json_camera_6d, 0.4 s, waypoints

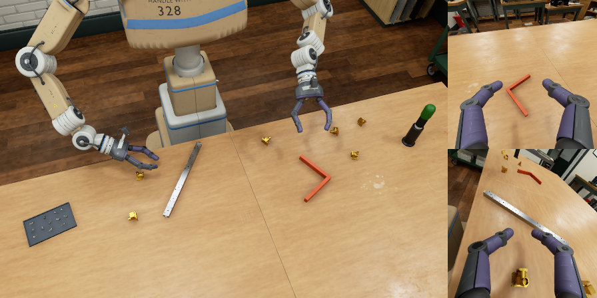R -238 43 1291, 89 34 29, 7 53 -84, 31, tips 0 -24 146, 0 24 147. L 287 -70 1220, 9 99 -14, -99 8 -7, 70, tips 0 44 146, 0 -43 147. Base. Camera 1131, 1 -59 -81
{"right": {"position": [-0.238, 0.043, 1.291], "rotation": [0.442, -0.774, -0.453, 0.069, 0.533, -0.843], "gripper": 0.031, "thumb": [0.000, -0.024, 0.146], "index": [0.000, 0.024, 0.147]}, "left": {"position": [0.287, -0.070, 1.220], "rotation": [0.055, -0.144, -0.988, -0.994, 0.084, -0.068], "gripper": 0.070, "thumb": [0.000, 0.044, 0.146], "index": [0.000, -0.043, 0.147]}, "base": [0.000, 0.000, 0.000]}

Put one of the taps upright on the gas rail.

{"right": {"position": [-0.244, 0.036, 1.281], "rotation": [0.450, -0.888, 0.099, 0.328, 0.061, -0.943], "gripper": 0.031, "thumb": [0.000, -0.024, 0.146], "index": [0.000, 0.023, 0.147]}, "left": {"position": [0.287, -0.070, 1.219], "rotation": [0.055, -0.143, -0.988, -0.994, 0.084, -0.068], "gripper": 0.070, "thumb": [0.000, 0.044, 0.146], "index": [0.000, -0.043, 0.147]}, "base": [0.000, 0.000, 0.000]}
